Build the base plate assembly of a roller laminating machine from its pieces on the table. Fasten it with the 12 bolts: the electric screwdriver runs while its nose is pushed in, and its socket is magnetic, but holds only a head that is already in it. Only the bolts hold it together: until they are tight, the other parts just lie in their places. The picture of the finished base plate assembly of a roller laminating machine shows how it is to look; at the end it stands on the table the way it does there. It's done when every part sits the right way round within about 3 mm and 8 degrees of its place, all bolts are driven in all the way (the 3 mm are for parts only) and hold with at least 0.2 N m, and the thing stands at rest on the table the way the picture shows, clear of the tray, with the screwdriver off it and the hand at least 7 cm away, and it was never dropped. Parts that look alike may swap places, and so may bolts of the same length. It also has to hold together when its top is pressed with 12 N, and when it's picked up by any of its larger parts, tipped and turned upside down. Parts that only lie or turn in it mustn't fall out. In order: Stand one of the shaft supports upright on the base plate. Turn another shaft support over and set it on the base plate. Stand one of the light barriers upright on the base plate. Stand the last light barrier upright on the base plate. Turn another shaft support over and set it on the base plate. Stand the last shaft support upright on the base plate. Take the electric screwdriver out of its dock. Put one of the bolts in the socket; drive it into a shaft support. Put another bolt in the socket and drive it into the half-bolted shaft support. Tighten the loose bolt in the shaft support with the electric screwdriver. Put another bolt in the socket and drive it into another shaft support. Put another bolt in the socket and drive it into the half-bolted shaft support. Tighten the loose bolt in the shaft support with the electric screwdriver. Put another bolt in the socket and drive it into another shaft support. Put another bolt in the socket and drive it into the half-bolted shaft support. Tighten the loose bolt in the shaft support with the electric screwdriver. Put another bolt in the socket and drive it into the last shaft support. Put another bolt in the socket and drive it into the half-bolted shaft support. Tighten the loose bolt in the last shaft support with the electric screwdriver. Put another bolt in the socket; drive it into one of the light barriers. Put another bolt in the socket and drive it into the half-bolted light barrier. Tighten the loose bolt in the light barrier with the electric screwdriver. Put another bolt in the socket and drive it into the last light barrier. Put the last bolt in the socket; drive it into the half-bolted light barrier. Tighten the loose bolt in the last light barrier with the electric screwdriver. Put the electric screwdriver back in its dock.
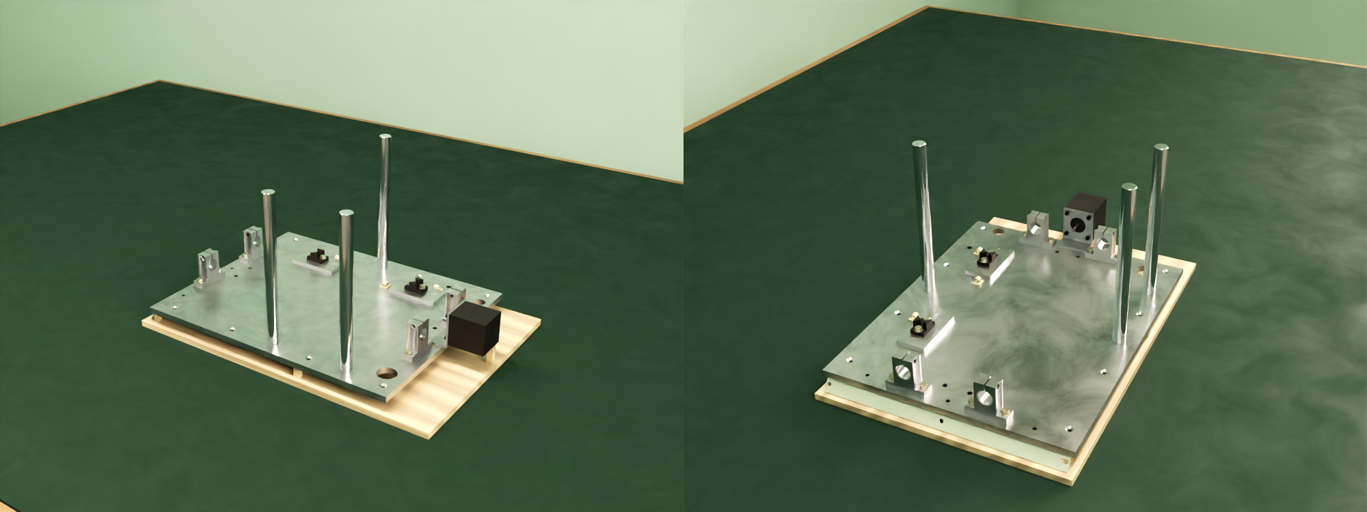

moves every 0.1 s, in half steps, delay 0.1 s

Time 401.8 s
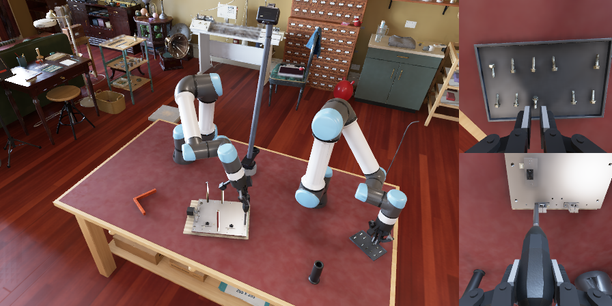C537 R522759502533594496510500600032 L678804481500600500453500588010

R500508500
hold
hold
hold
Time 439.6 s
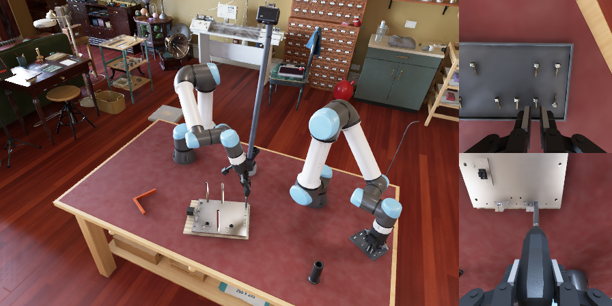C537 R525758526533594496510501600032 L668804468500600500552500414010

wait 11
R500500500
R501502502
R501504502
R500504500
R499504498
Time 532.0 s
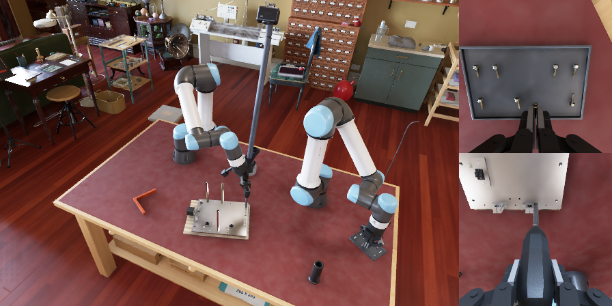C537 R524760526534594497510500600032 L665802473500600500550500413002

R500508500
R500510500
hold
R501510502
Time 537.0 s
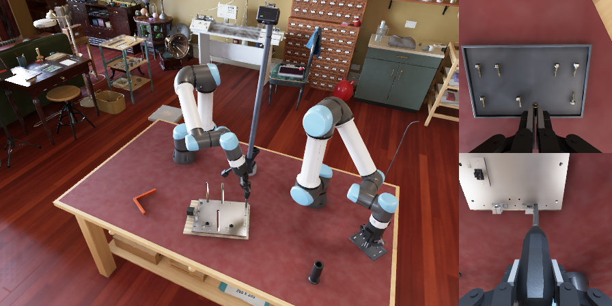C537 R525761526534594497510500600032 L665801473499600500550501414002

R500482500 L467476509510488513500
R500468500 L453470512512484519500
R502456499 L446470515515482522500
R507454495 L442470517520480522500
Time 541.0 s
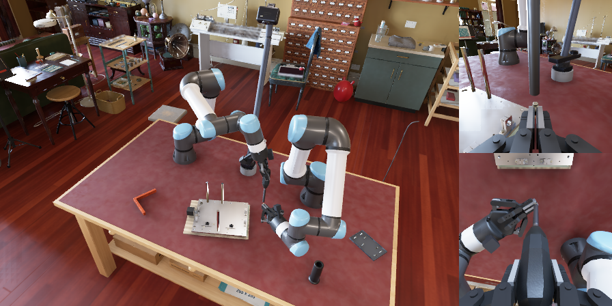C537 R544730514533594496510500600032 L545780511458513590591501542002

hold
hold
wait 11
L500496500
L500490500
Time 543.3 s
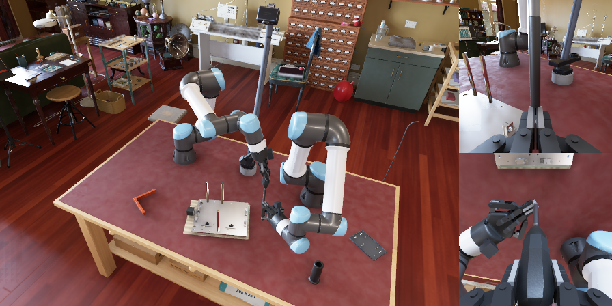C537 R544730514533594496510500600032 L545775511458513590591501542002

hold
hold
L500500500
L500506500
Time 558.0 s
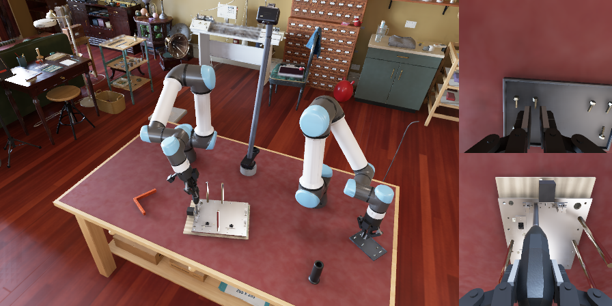C537 R462760514534594497510500600032 L668804488500600500557500418010

hold
hold
hold
hold
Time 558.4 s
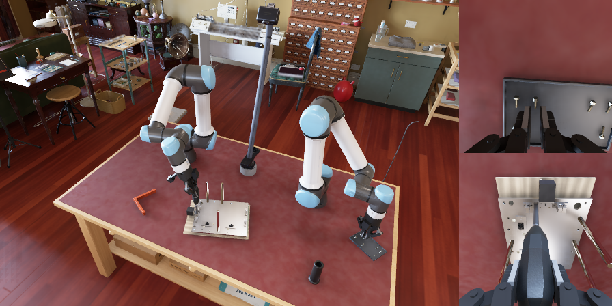C537 R462760514534594497510500600032 L668804488500600500557500418010

hold
hold
hold
hold
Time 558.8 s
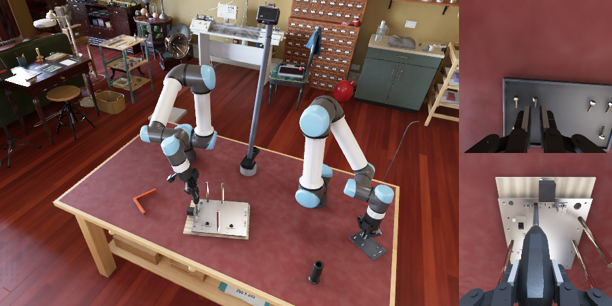C537 R462760514534594497510500600032 L668804488500600500557500418010

hold
hold
hold
hold
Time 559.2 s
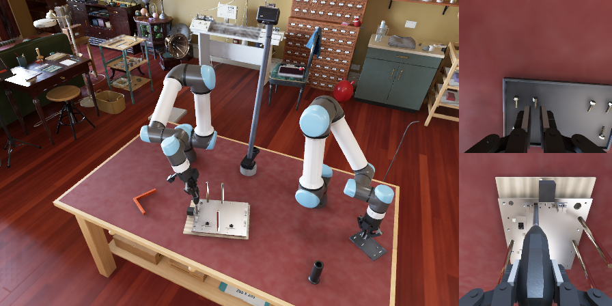C537 R462760514533594497510500600032 L668804488500600500557500418010

hold
hold
hold
hold
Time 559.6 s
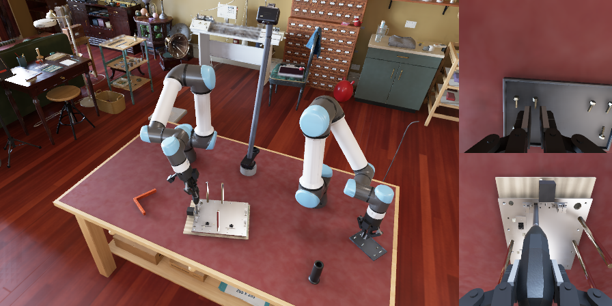C537 R462760514533594497510500600032 L668804488500600500557500418010

hold
hold
hold
hold
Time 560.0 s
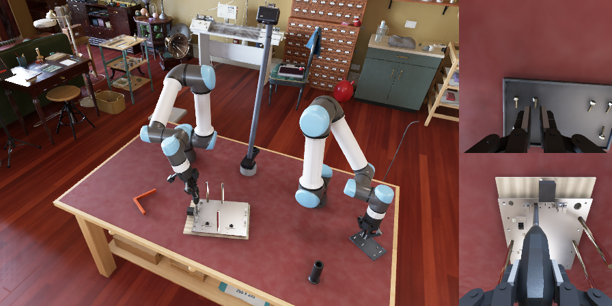C537 R462760514533594497510500600032 L668804488500600500557500418010

hold
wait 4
L500502500
L500504500500498500500
L500506500500496500500
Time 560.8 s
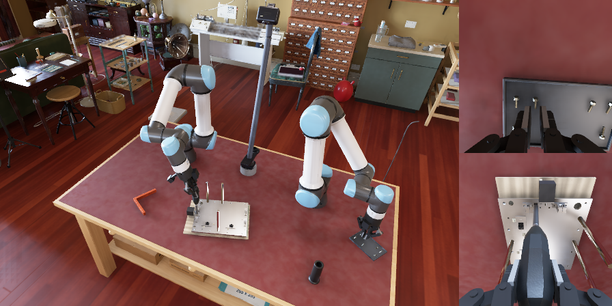C537 R462760514533594497510500600032 L668804488500600500557500418010

L500510500500496500500
L499510498500496500500
L500508500
L500506500500500500503
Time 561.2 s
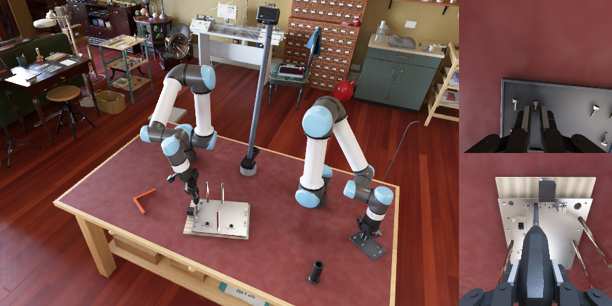C537 R462760514534594497510500600032 L668806488500600500560500420010

L500502500499500498503
L500500500499500498494
L500500500500500500500
hold
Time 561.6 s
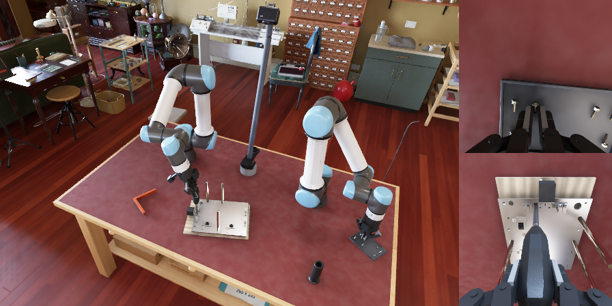C537 R462760514533594497510500600032 L668806488501600500559499420006

hold
hold
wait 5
L503500503
L506500504
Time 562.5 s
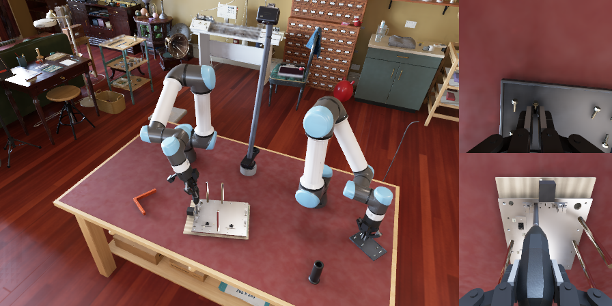C537 R462760514533594497510500600032 L668806488500600500560500420006

hold
L500502500
hold
L500500500500500500504
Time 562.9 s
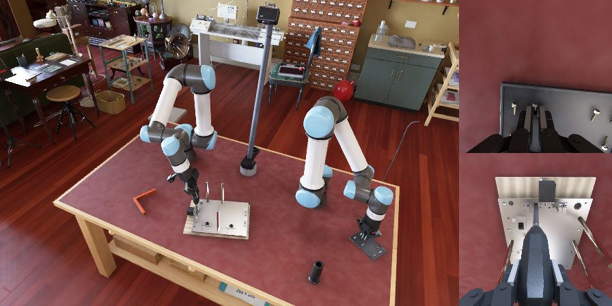C537 R462760514533594497510500600032 L669807488500600500559500420006

L500500500500500500504
hold
L500502500500500500497
hold
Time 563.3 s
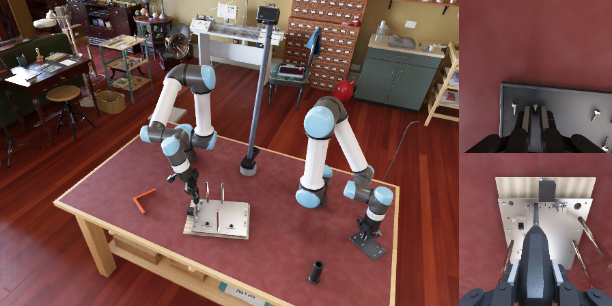C537 R462760514533594497510500600032 L669807488500600500559500420010

hold
hold
L500502500500500500497
hold
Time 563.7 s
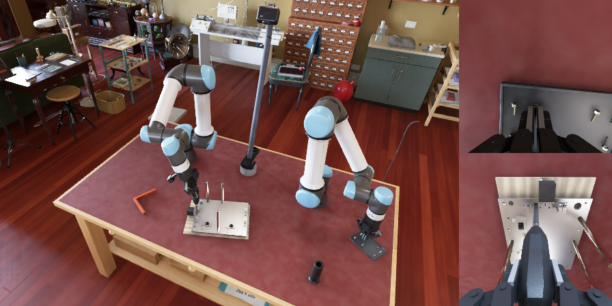C537 R462760514533594497510500600032 L669807488500600500559500420002

hold
L500500500
L500494500
L500488500
L500486500
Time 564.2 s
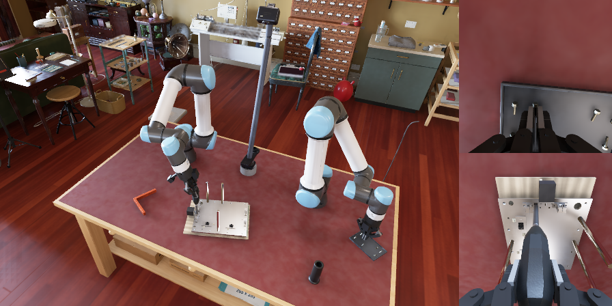C537 R462760514533594497510500600032 L669806488500600500559500420002

L500486500
L502488499
L502490499
L500494500
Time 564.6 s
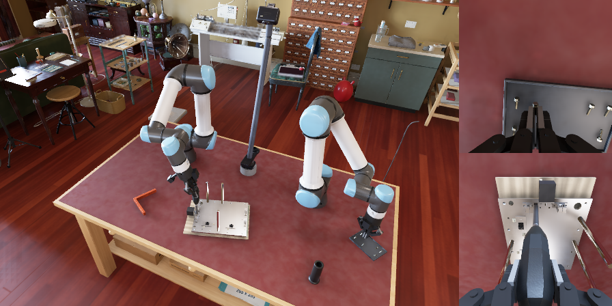C537 R462760514533594497510500600032 L669803488500600500559500420002

L500494500
hold
hold
hold
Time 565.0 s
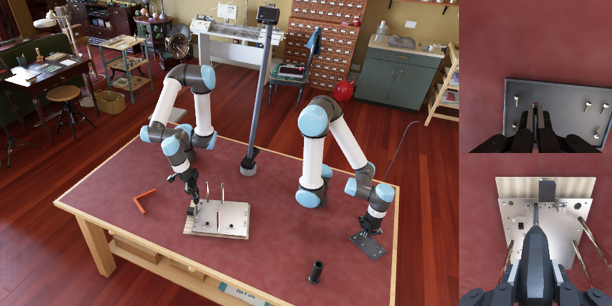C537 R462760514533594497510500600032 L669802488500600500559500420002

hold
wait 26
L498500501
R501500502 L496496500501498502500
R501492502 L489490500502496506500
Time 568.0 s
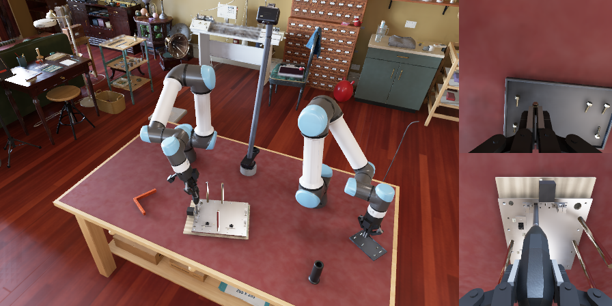C537 R462760514533594497510500600032 L668802488500600500560500420002

R500484500 L477482503504494511500
R500472500 L465476505507490517500
R500462500 L455472505510486520500
R508460499 L445470507514484524500
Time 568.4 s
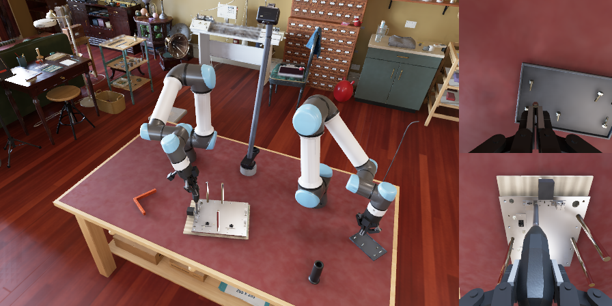C537 R462756515533594496510500600032 L663798489491600503564509424002

R523458499 L438468508517482526500
R542460498 L437470510519482525500
R564458498 L435472509522482523500
R580462500501500502500 L437474508526482522500
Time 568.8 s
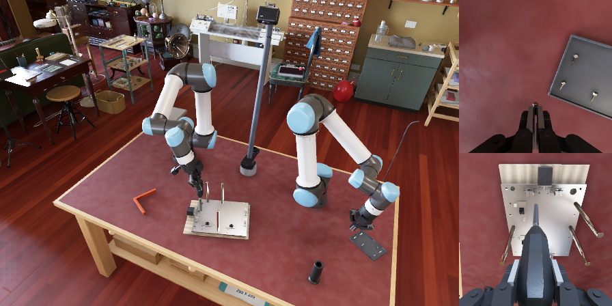C537 R469747514533594496510500600032 L649792491473595513571529435002

R592464499 L435476509527482519500
R601466498 L435478509528484517500
R602468497 L435480509530484516500
R602472497 L435482509533484513500
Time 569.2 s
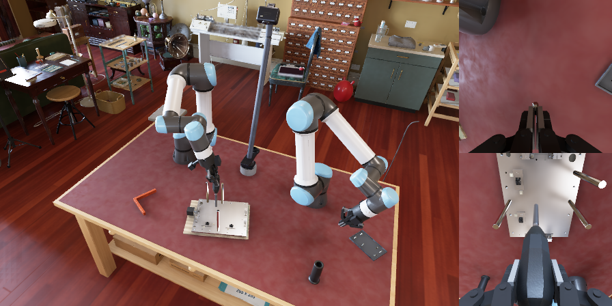C537 R490739514532595497510500600032 L635787493459587527573549452002

R603474499 L433482510534486510500
R601476500 L435484511533488508500
R602478497 L435486511533488506500
R602482497 L435488509534488504500
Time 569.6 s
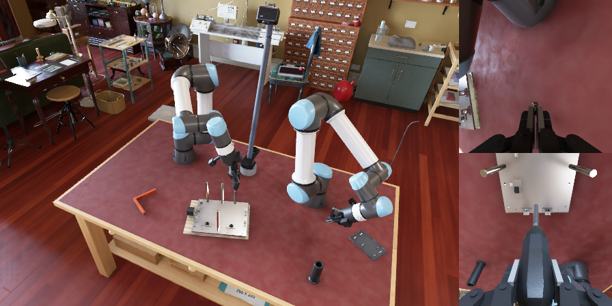C537 R513734514532595497510500600032 L621783495451576542574562474002

R605484499 L432488508535488501500
R596486498 L435490509535490501500
R588488499499500496500 L435492509536490498500
R571490499 L435494509535492497500
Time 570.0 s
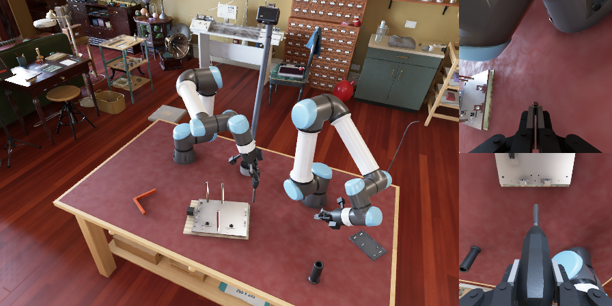C537 R535731514532595497510500600032 L606781497447563556575566497002

R549492498 L433494510536492494500
R525496498 L435496509536492492500
L433496510535494490500
L435498509532496489500
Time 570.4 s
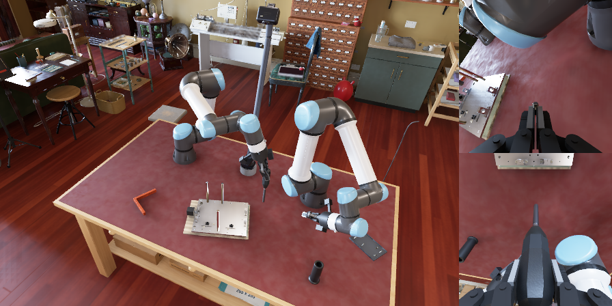C537 R544730514533594496510500600032 L591780499447550569579559518002

L435500509533496487500
R500498500 L435502509532496487500
L433502510533496487500
L436502507530496484500
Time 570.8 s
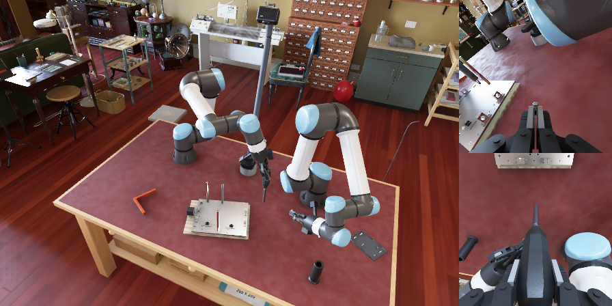C537 R544730514533594496510501600032 L577780502451537579584544532002

L436504507530498484500
L434506507532500483500
L435508509531500481500
L435508509529500480500
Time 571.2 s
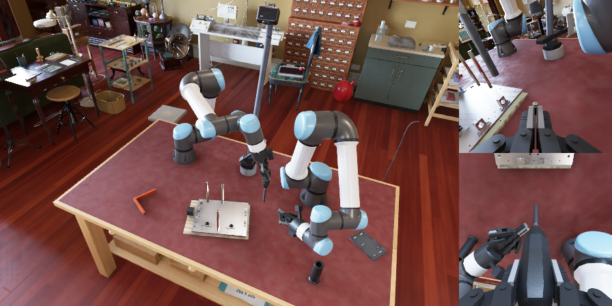C537 R544730514533594496510501600032 L562781503455524586589524540002

L440506511527500481500
L447502513522500485500
L457498517515500490500
L466494522510500492500
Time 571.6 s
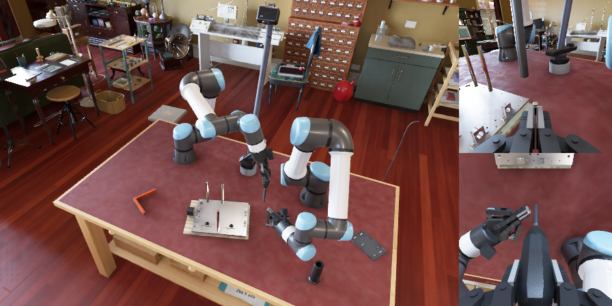C537 R544730514533594496510501600032 L550781506458515590591504542002

L479492523505498496500
L487492520502498499500
L493494514
L497496508
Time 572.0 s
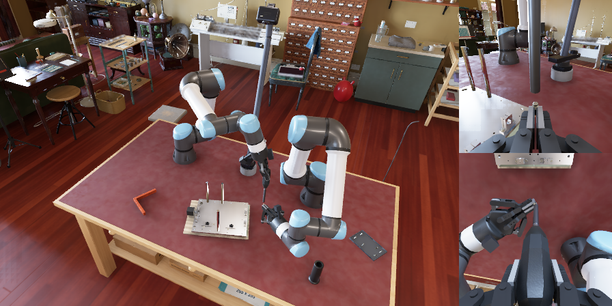C537 R544730514534594496510500600032 L545780511459513590591500542002

hold
hold
hold
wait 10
L500496500
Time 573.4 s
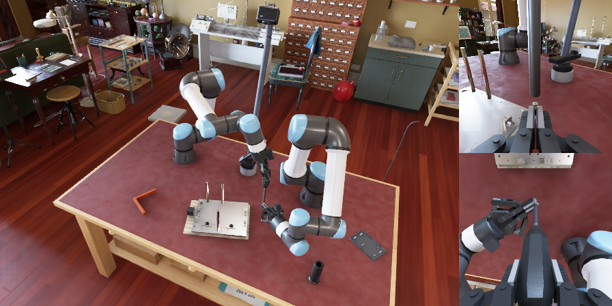C537 R544730514533594496510500600032 L545779512458513590591500542002

L499490498
L499488498
L502490499
L502492499
